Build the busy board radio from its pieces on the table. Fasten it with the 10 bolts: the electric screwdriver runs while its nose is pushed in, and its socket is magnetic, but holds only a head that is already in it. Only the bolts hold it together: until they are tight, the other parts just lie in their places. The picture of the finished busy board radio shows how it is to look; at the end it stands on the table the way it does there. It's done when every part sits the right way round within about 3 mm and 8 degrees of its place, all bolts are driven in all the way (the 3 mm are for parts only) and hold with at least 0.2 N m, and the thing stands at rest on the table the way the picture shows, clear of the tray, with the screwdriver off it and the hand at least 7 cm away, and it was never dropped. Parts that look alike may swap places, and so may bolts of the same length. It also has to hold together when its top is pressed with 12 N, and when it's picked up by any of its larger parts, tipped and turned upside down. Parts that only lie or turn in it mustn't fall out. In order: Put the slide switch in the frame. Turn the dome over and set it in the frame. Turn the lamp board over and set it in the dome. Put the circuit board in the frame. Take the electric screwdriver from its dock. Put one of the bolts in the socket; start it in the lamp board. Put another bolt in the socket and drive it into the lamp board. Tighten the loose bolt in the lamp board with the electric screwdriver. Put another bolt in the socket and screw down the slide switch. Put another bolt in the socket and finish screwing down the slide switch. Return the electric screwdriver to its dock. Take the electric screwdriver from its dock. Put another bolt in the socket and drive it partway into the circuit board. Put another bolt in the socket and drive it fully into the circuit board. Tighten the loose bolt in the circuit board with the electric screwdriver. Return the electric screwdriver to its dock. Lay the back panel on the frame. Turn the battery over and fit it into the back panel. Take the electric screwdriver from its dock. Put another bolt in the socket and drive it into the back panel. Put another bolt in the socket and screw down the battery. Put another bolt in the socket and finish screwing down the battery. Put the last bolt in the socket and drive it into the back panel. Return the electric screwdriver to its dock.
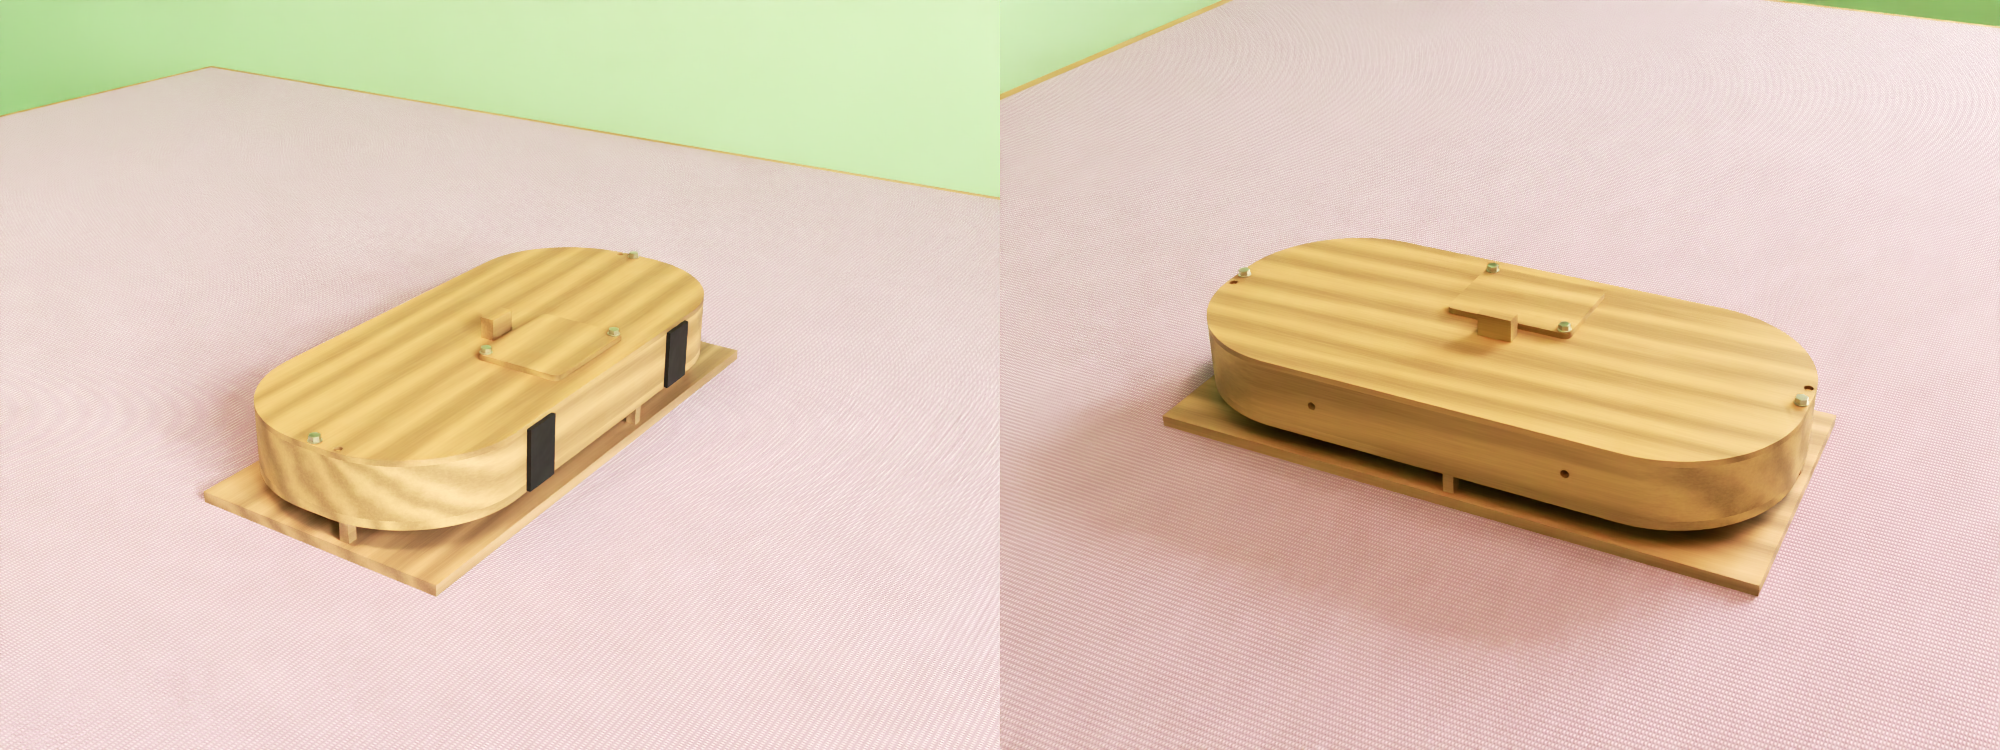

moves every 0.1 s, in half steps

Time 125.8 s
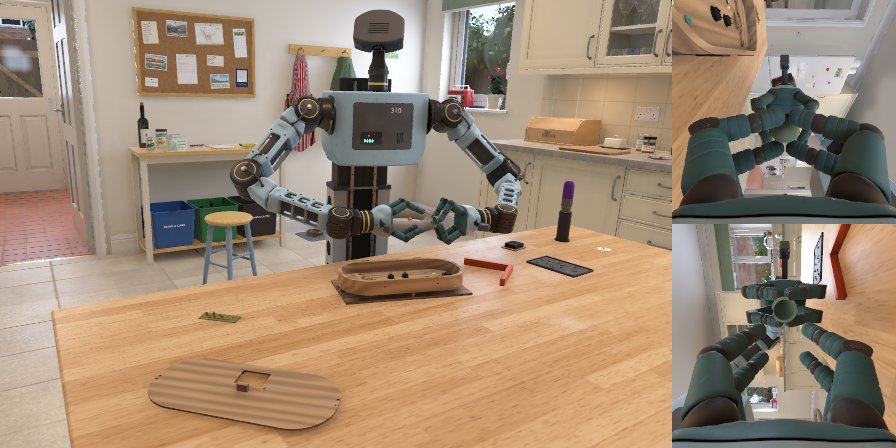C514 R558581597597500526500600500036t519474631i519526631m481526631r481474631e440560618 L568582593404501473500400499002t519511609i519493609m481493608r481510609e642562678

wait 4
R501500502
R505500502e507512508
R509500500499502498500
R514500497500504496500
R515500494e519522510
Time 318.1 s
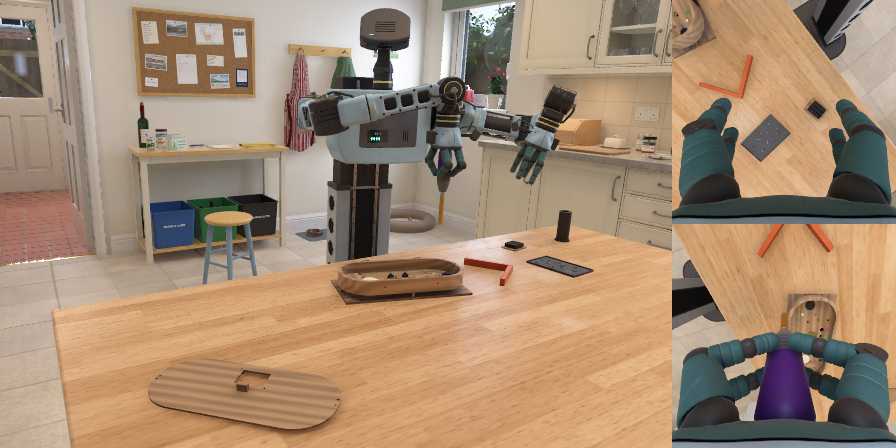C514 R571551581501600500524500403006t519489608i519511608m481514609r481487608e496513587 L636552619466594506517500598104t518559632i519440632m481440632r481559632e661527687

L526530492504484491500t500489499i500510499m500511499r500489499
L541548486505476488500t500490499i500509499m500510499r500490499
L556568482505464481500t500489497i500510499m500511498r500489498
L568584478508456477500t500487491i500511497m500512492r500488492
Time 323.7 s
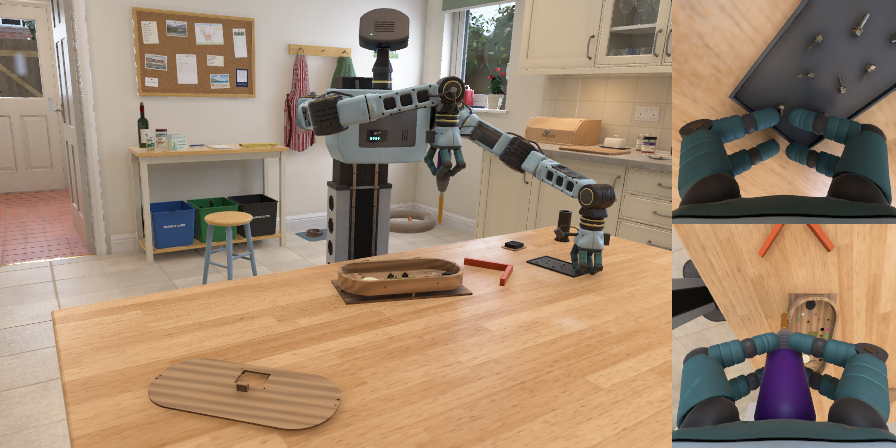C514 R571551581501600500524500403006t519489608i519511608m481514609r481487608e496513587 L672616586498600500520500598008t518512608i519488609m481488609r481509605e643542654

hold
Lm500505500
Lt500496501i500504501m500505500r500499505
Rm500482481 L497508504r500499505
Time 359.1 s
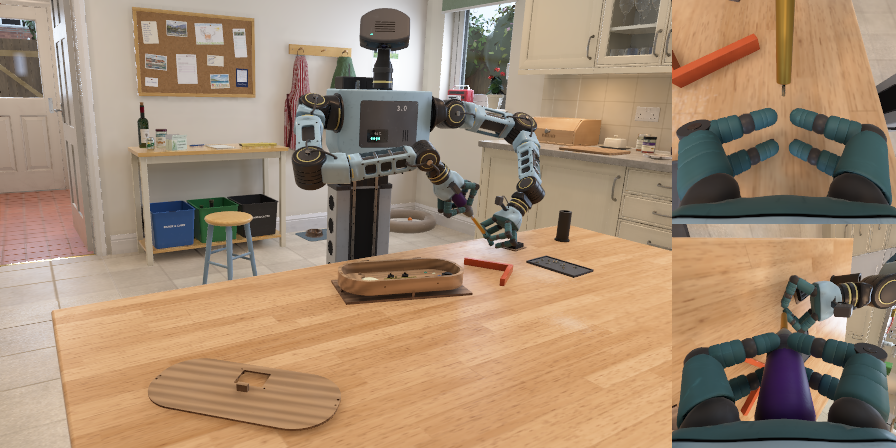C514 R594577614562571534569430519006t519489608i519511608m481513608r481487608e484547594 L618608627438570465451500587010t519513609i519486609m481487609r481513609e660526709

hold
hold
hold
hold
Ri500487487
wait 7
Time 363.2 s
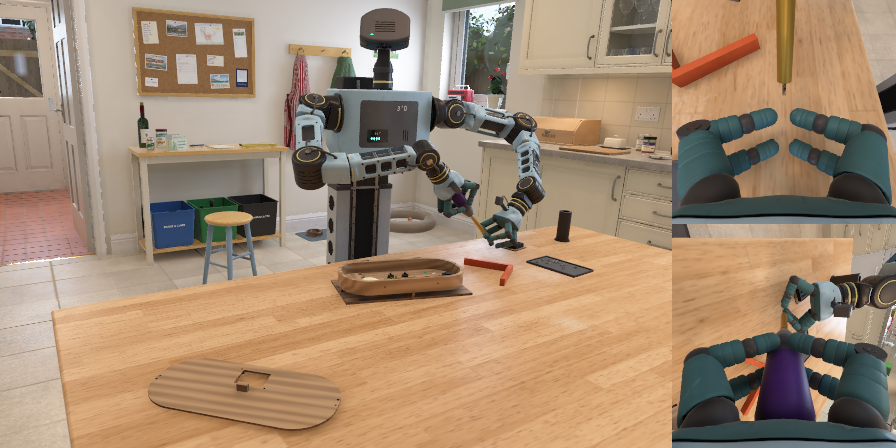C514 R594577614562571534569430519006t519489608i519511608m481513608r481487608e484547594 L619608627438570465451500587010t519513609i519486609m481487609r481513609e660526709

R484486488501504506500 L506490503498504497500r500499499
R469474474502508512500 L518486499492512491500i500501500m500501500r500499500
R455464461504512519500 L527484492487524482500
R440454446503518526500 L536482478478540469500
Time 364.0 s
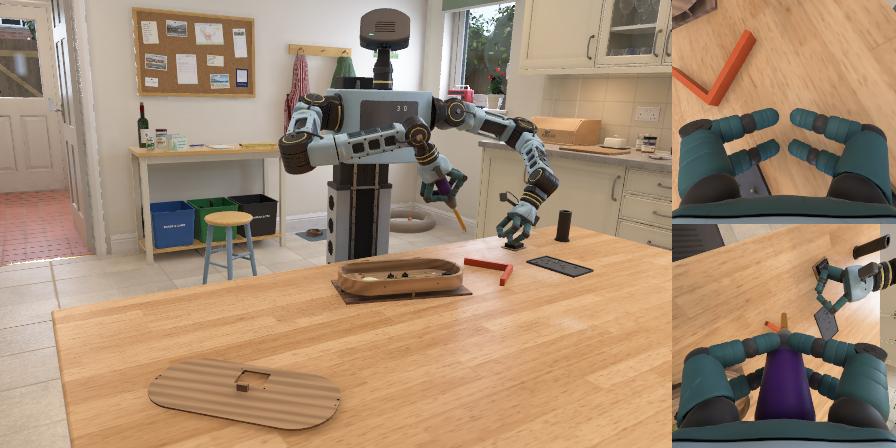C514 R579567601550582527584447505006t519489608i519511608m481513608r481487608e476536589 L628604620446580472490527596009t519513609i519488609m481488609r481512609e660531705

R409486420501528534500 L543498442467590445500e492552440
R407492419498528533500 L544500443471594448500
R404494419498530533500 L546498447474596450500
R401496418495530532500i500487488 L546498447478598453500t500499500
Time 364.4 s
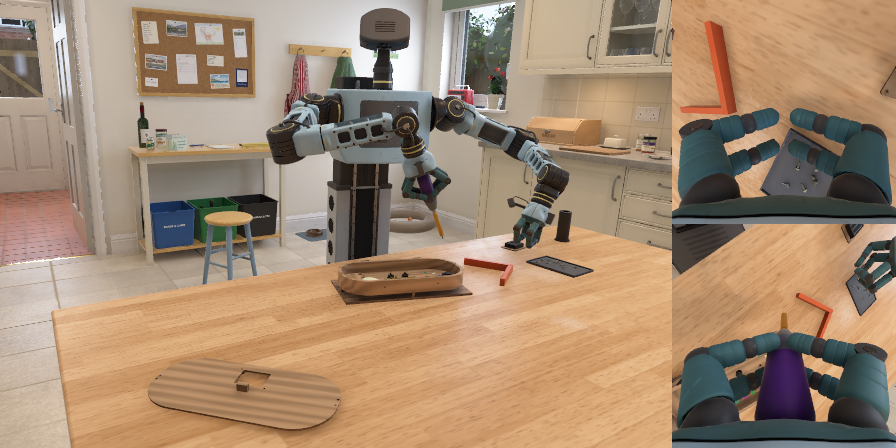C514 R563565587537591520593464490006t519489608i519511608m481513608r481487608e468530589 L637604611460590481549539578009t519513609i519488609m481488609r481512609e658539695

R403496417495530532500e466468501 L546496447481600453500
R401496418494530531500 L547498444486600455500
R401494418493532532500 L548500443490602458500
R401494418492532530500 L547500441496604461500
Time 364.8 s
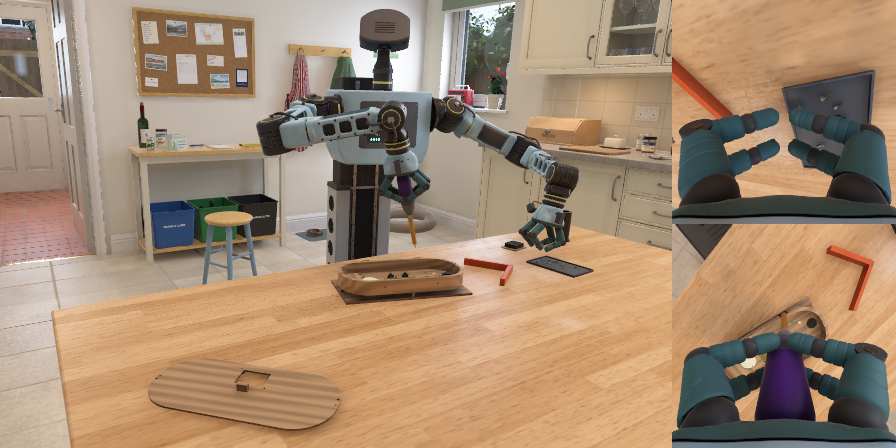C514 R544565571521597511594482472005t519489608i519511608m481513608r481487608e462525589 L647604600478597491594524524008t519512609i519488609m481488609r481512609e656544682

R405498416491532528500 L544502443500604463500
R409506420490530526500m500484486 L540506448503596469500
R418516427489528525500 L536512454505586472500
R434524443491522521500e492492502 L530518467504566479500
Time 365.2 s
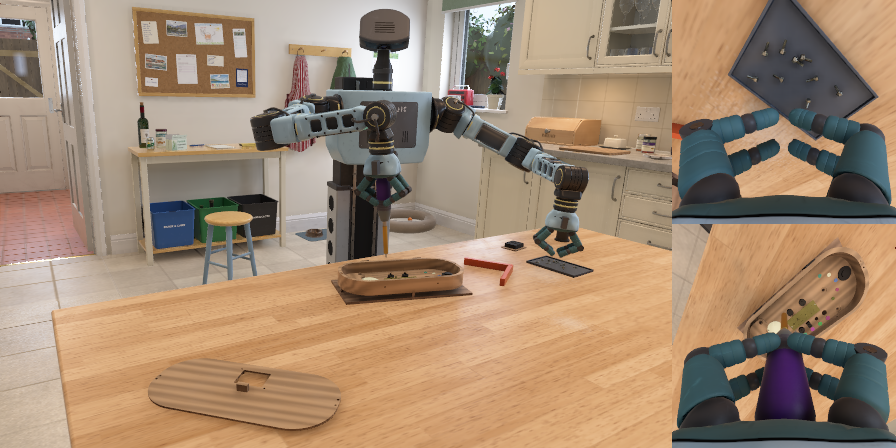C514 R531566558509600504590494458005t519489608i519511608m481513608r481487608e459523590 L653605592492600500596508473008t519512609i519488609m481488609r481512609e651543668

R451530458493518516500 L522522478505548484500
R470534475 L512522489501528490500
R484536488496506505500 L504518495
R492530498
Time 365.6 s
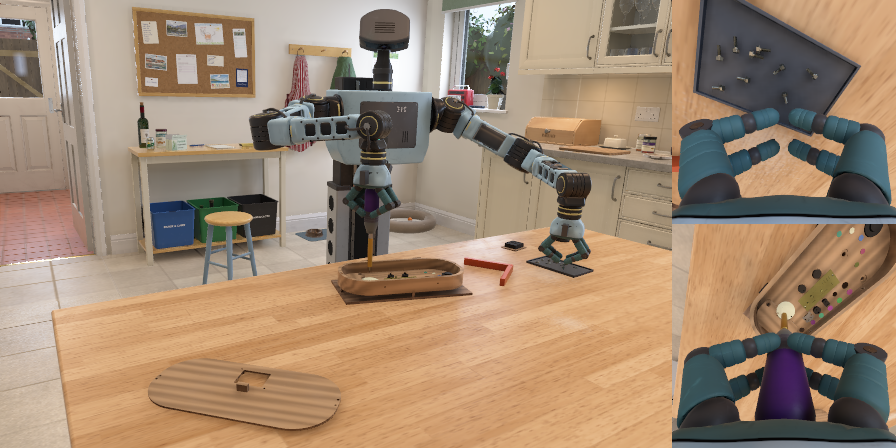C514 R523572550501600500586500449005t519489608i519511608m481513608r481487608e458523591 L657609587501600503585501447008t519512609i519488609m481488609r481512609e649544663

R496520500
L499500503500500500500
hold
R499498503r500516486
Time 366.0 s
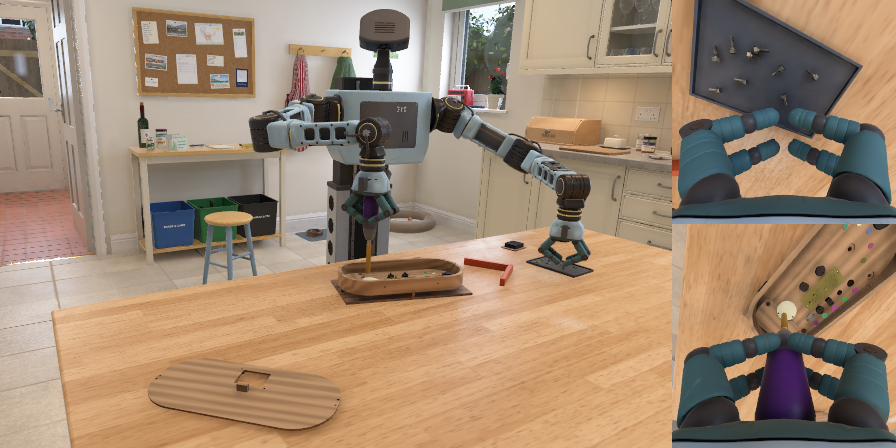C514 R522575550500600499586500449005t519489608i519511608m481513608r481487608e457524591 L657610588501600503585501447008t519512609i519488609m481488609r481512609e648544662

R499498503
hold
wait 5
R497496504
R492496507
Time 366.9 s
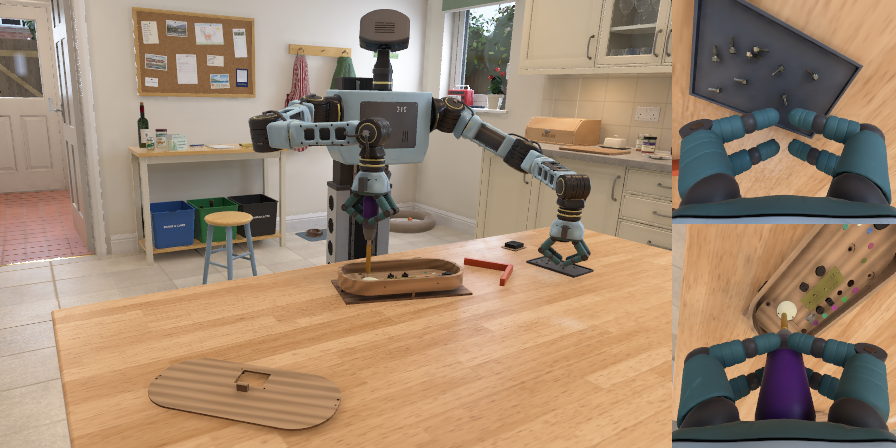C514 R522575550500600499586499449005t519489608i519511608m481513608r481487608e457524591 L657610588501600503585501447008t519512609i519488609m481488609r481512609e648544662

R487496510
R483498510
R484500509
R488504507
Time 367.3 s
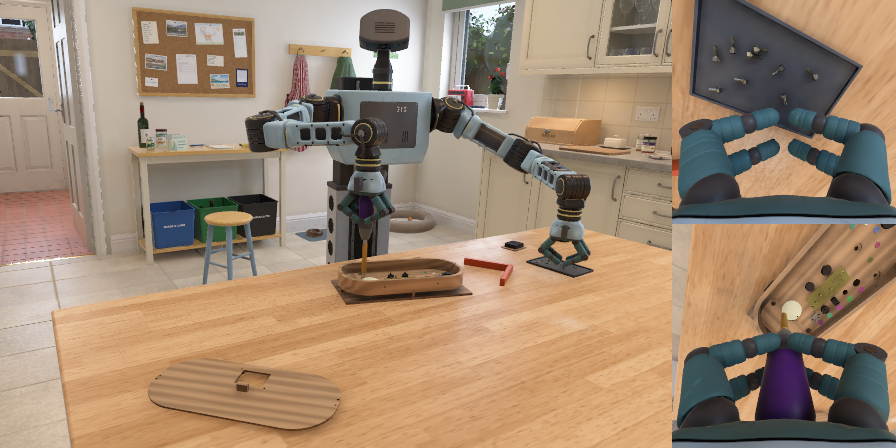C514 R520575551500600499586499449005t519489608i519511608m481513608r481487608e455524592 L657610588501600503585501447008t519512609i519488609m481488609r481512609e648544662

R495506503
R498506501
R500504500
R498504501
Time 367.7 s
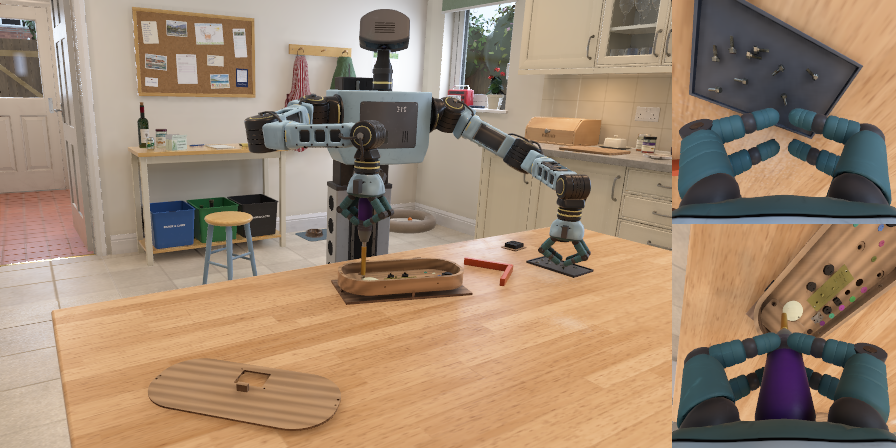C514 R519577551500600499586499449005t519489608i519511608m481513608r481487608e454525592 L657610587501600503585501447008t519512609i519488609m481488609r481512609e648544662

hold
hold
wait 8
R501498502
hold
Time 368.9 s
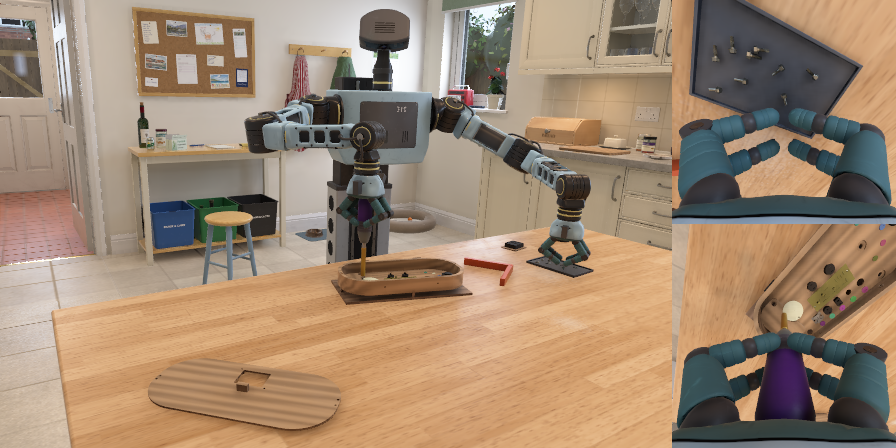C514 R519577551500600499586499449005t519489608i519511608m481513608r481487608e454525592 L657610588501600503585501447008t519512609i519488609m481488609r481512609e648544662

hold
R499498503
Ri500487489
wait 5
R499494503
R499492503
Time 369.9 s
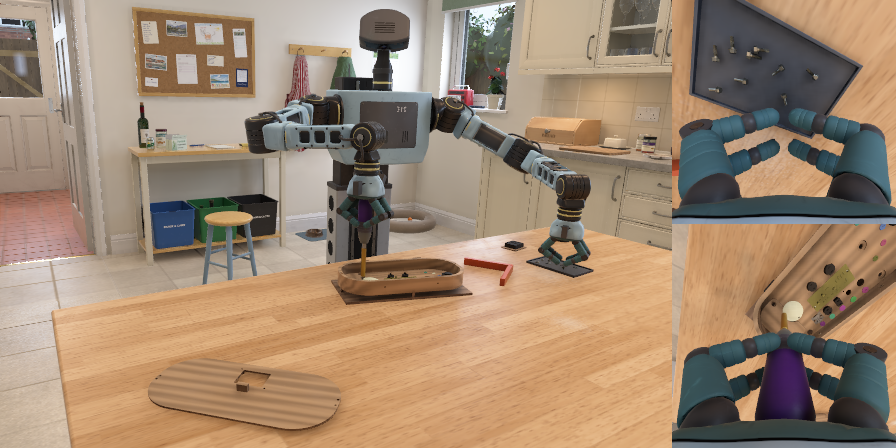C514 R519578551500600499586499449005t519489608i519511608m481513608r481487608e455525592 L657610588501600503585501447008t519512609i519488609m481488609r481512609e648544662

R498492501
hold
R500496500
R501498502
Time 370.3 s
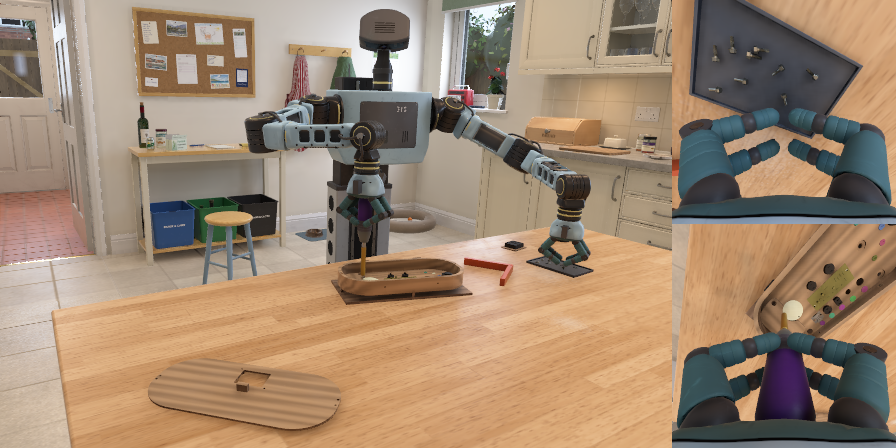C514 R519577551500600499586499449005t519489608i519511608m481513608r481487608e455525592 L657610588501600503585501447008t519512609i519488609m481488609r481512609e648544662

R501500502
R499502503
hold
hold
hold
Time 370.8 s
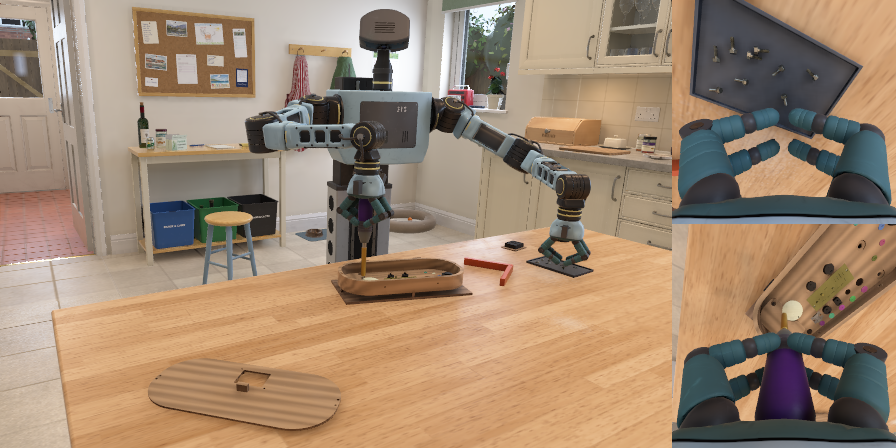C514 R519577551500600499586499449005t519489608i519511608m481513608r481487608e455525592 L657610588501600503585501447008t519512609i519488609m481488609r481512609e648544662

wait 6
R498496501
R498494501
R498492501
hold
R500496504
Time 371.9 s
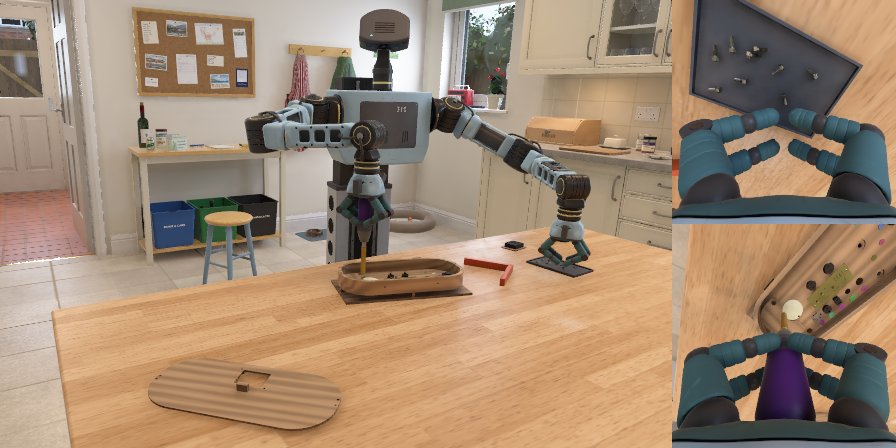C514 R519577551500600499586499449005t519489608i519511608m481513608r481487608e455525592 L657610587501600503585501447008t519512609i519488609m481488609r481512609e648544662

R500500504
R501504502
R500504500
Rt500509493
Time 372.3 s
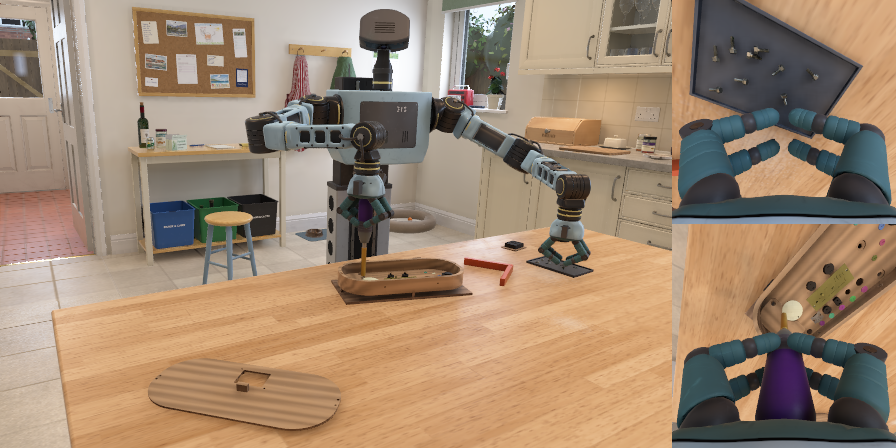C514 R519577551500600500586500449005t519489608i519511608m481513608r481487608e455525592 L657610588501600503585501447008t519512609i519488609m481488609r481512609e648544662

Rm500483485
hold
hold
hold
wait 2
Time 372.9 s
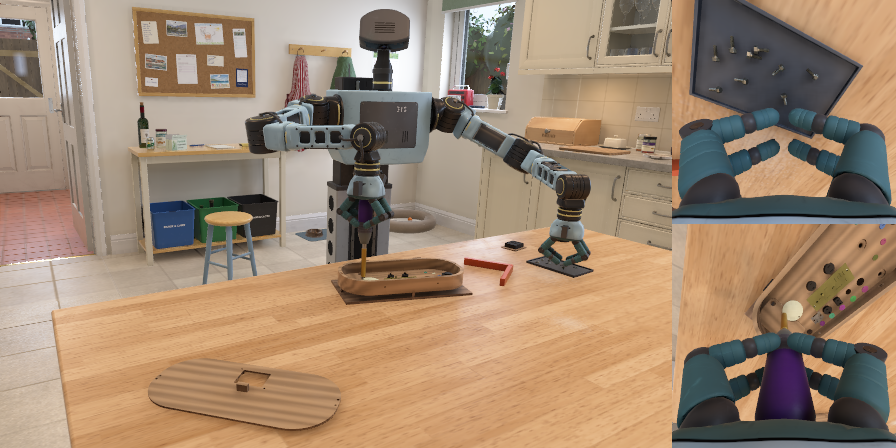C514 R519578551500600499586499449005t519489608i519511608m481513608r481487608e455525592 L657610588501600503585501447008t519512609i519488609m481488609r481512609e648544662

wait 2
R502498503
R504500503
hold
R499500503
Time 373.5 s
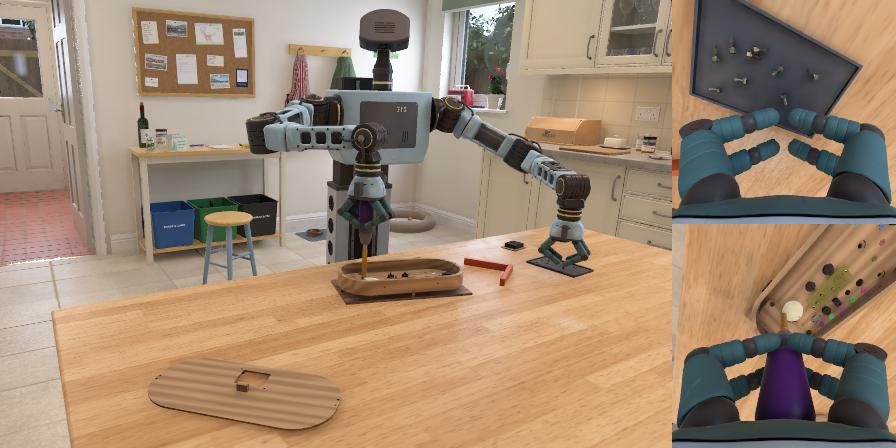C514 R520578551500600499586499449005t519489608i519511608m481513608r481487608e455526592 L657610588501600503585501447008t519512609i519488609m481488609r481512609e648544662

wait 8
R499498503
hold
R499500503
hold
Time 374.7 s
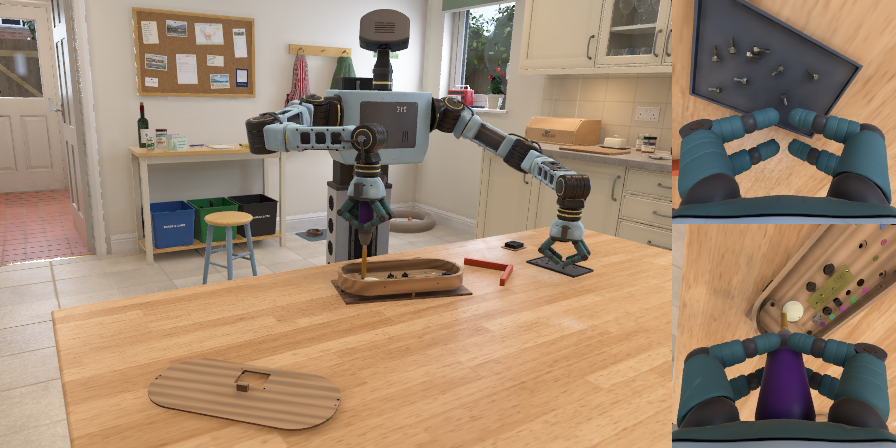C514 R520579551500600499586499449005t519489608i519511608m481513608r481487608e455526592 L657610588501600503585501447008t519512609i519488609m481488609r481512609e648544662

R499502503
hold
R499504503
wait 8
R497504502
R497506504
R499506503
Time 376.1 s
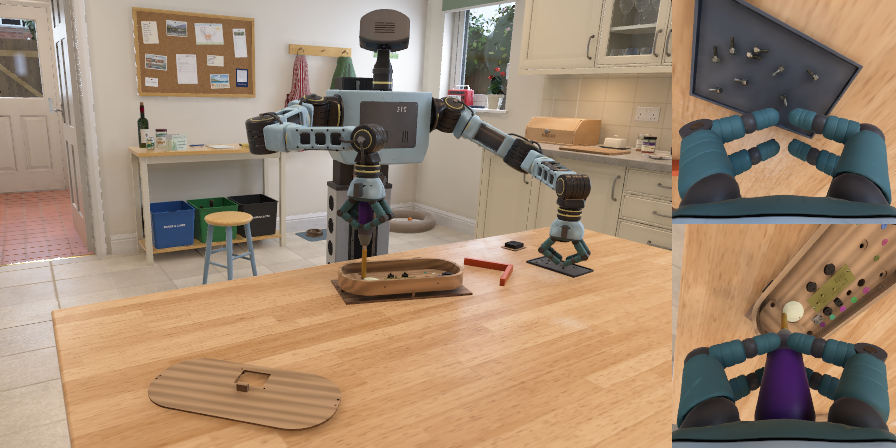C514 R519579551500600499586499449005t519489608i519511608m481513608r481487608e455526592 L657610588501600503585501447008t519512609i519488609m481488609r481512609e648544662

R499506503
hold
R499506503
hold
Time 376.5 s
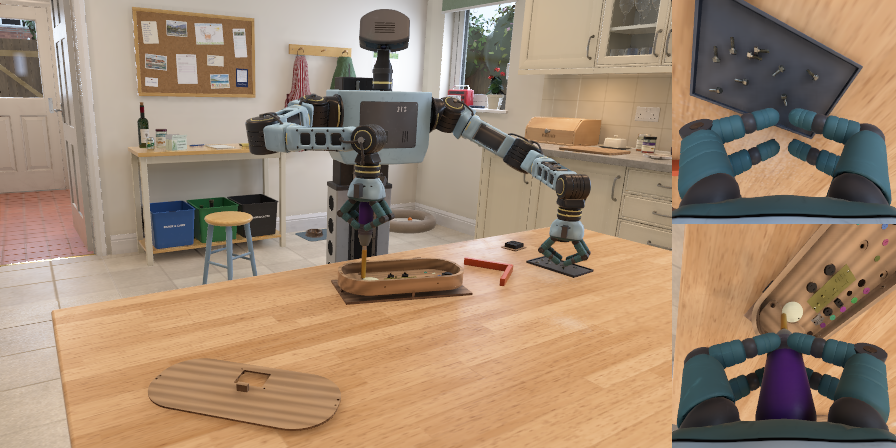C514 R520579551500600499586499449005t519489608i519511608m481513608r481487608e455526592 L657610588501600503585501447008t519512609i519488609m481488609r481512609e648544662

hold
Rr500516486
hold
hold
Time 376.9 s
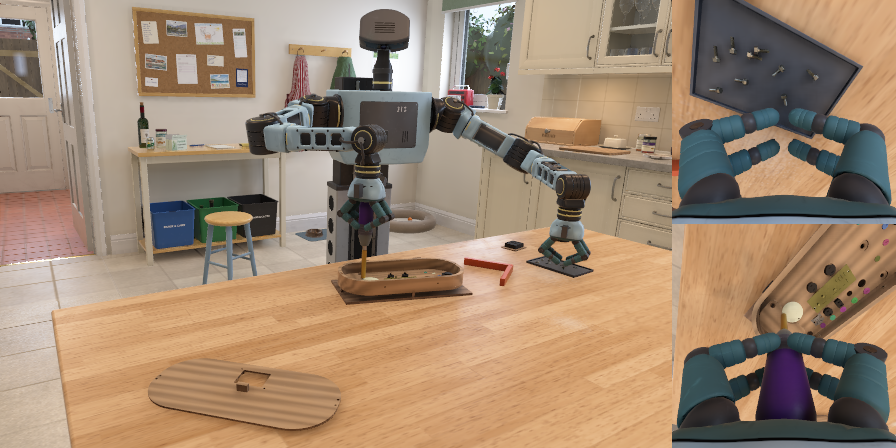C514 R520579551500600499586499449005t519489608i519511608m481513608r481487608e455526592 L657610588501600503585501447008t519512609i519488609m481488609r481512609e648544662

hold
hold
hold
hold
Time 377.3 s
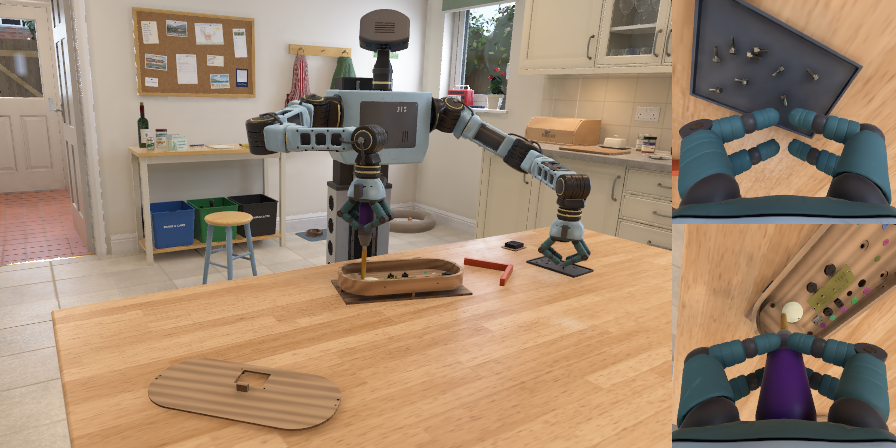C514 R520579551500600499586499449005t519489608i519511608m481513608r481487608e455526592 L657610588501600503585501447008t519512609i519488609m481488609r481512609e648544662

hold
hold
hold
hold
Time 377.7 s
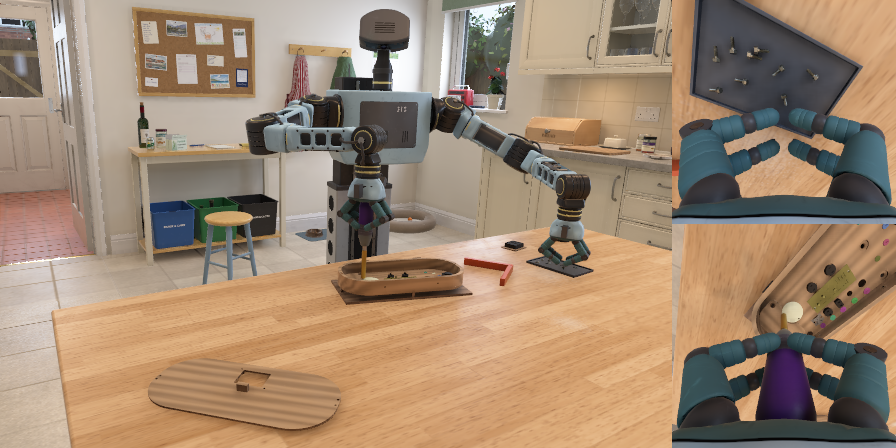C514 R520579551500600499586499449005t519489608i519511608m481513608r481487608e455526592 L657610588501600503585501447008t519512609i519488609m481488609r481512609e648544662

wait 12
R501500502
R501496502
R488496500500500488500
R469500499502500471500
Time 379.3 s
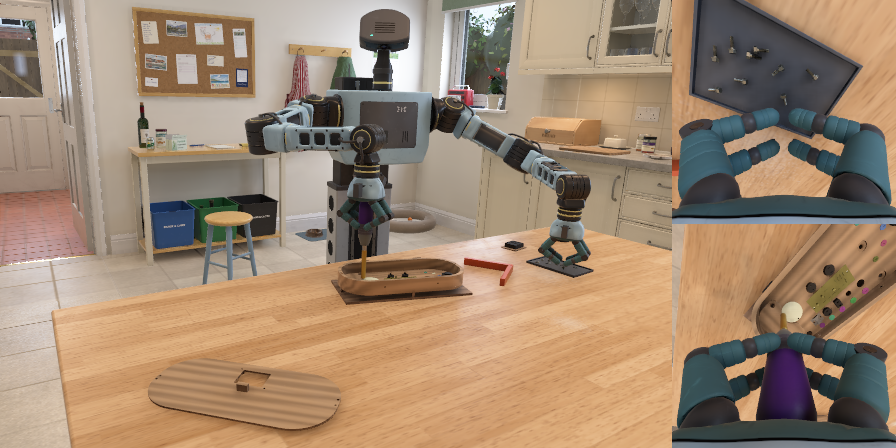C514 R519579551503600499586497449005t519489608i519511608m481513608r481487608e455526592 L657610587501600503585501447008t519512609i519488609m481488609r481512609e648544662

R453502499502500458500
R447506500503500452500
R447512500502500451500
R449514499504500450500
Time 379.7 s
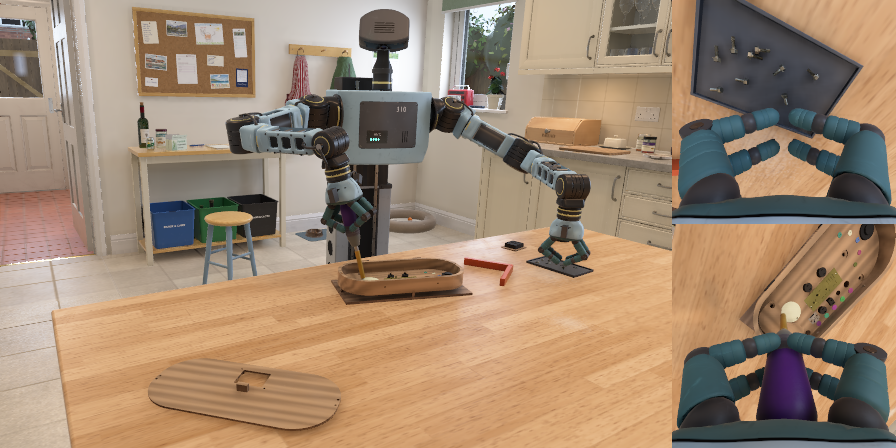C514 R511580551530595501582475449005t519489608i519511608m481513608r481487608e441527601 L657610588501600503585501447008t519512609i519488609m481488609r481512609e648544662

R449520499504500450500
R450522501503500452500i500488490
R461516499503502464500
R477506499
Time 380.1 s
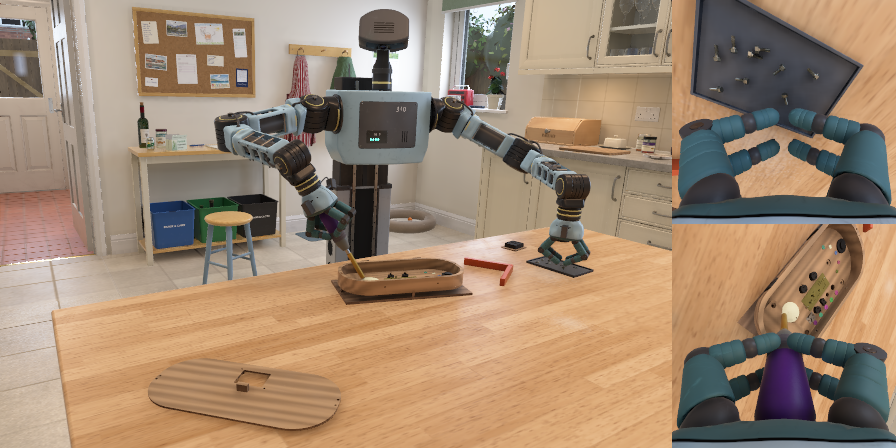C514 R504583551553585502573456448005t519489608i519510608m481513608r481487608e431527610 L657610588501600503585501447008t519512609i519488609m481488609r481512609e648544662

R488496500
R491488500e498490501
R492488502
R495490503
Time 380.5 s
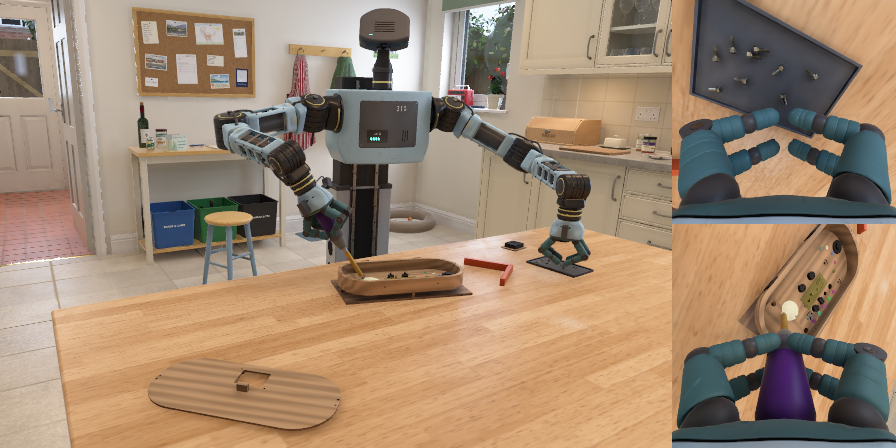C514 R503582550554584503572455447005t519489608i519510608m481513608r481487608e430525611 L657610587501600503585501447008t519512609i519488609m481488609r481512609e648543662

hold
hold
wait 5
L501500502500498500500
R504492503499500503500 L503506501500492500500
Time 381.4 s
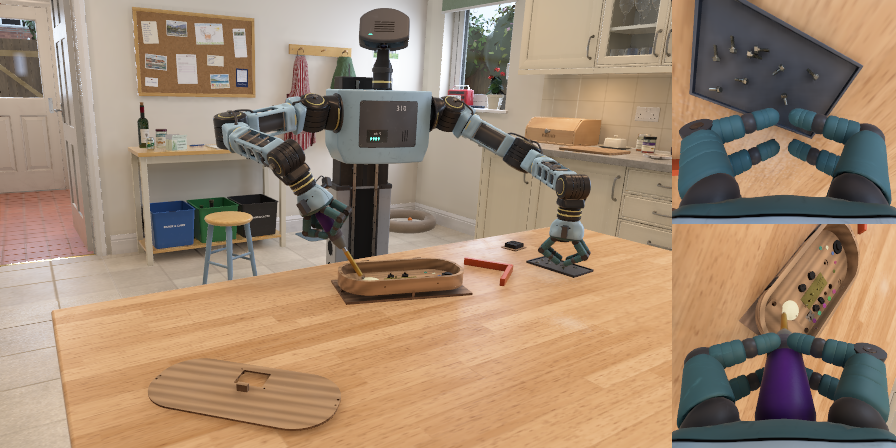C514 R502582550554584503572455447005t519489608i519510608m481513608r481487608e430525611 L657610587501600503585501448008t519512609i519488609m481488609r481512609e648543662

R506486503499500507500 L505514502500484500500
R516474505498498517500 L505524502500476500500
R529464507498498529500 L506530503500472500500
R550452507497500543500 L505528504499478498500
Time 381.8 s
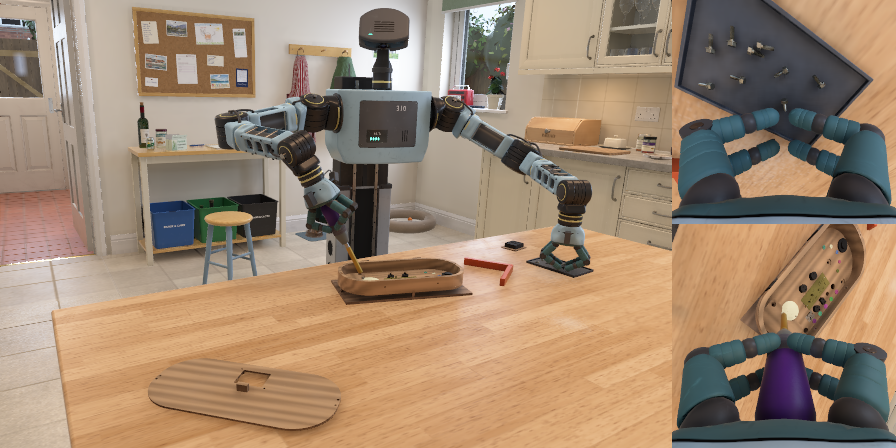C514 R505578551544590502577463448005t519489608i519510608m481513608r481487608e432525609 L658614587500600504592501460008t519512609i519488609m481488609r481512609e647545661

R566446507496500555500 L502524503
R578446511497502559500 L501520502
R586450518496502558500 L501520502500498500500
R591458531495504549500 Lr500503504
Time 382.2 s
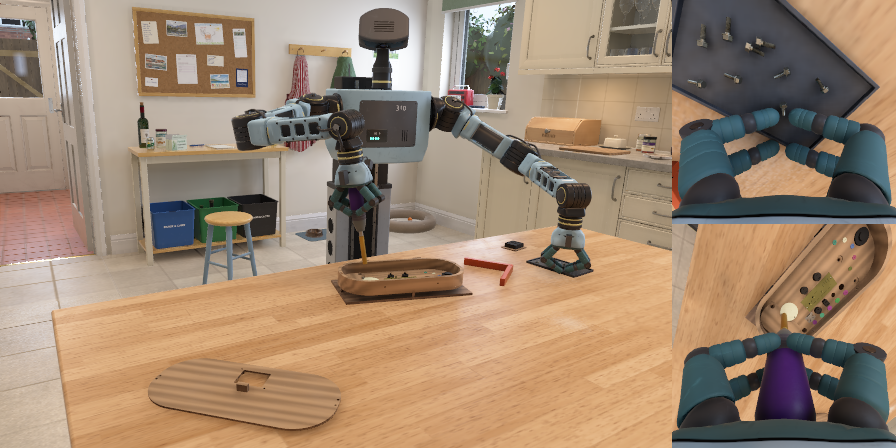C514 R516571552517599501584486448004t519490608i519510607m481513608r481487608e446524597 L659616587501600502593500463008t519512609i519488609m481488609r481509605e646546661

R594466546496504537500r500515487e600484446 L500514504503500501500t500495500i500505500r500499505
R597476562498506522500 Le496500493
R599480575499508510500
R595480584501508502500 L498512505t500496501i500504501r500500505
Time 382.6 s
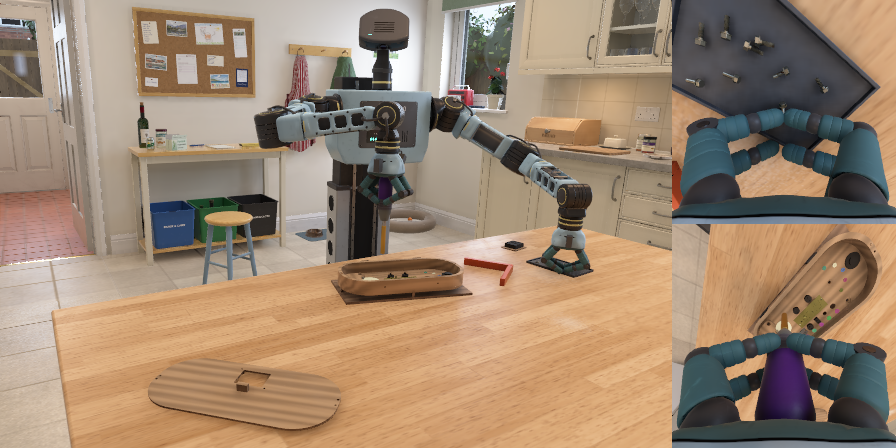C514 R534566563500600499583499445004t519490608i519510607m481513608r481488608e462522589 L659616587501600502593500464000t519507608i519493608m481488609r481506604e646545660

R592480586500508500500 Li500504501r500500505
R591484584502508499500 L498508505i500503501r500500505
R594488582502510499500 L498506505t500501501i500499501r500500505
R600490584502510499500 L498504505t500498499i500502499m500504498r500502503
